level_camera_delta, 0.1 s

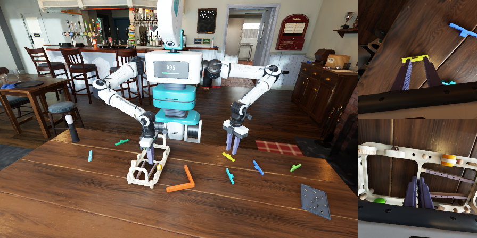R -146 619 727, 0 100 1, -21 1 -98, 5. L 303 588 788, 0 100 0, 55 0 -84, 32. Base. Camera 644, 0 45 89, 100 -1 0

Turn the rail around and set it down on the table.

R500500500500500500519 L500500500 B500500500
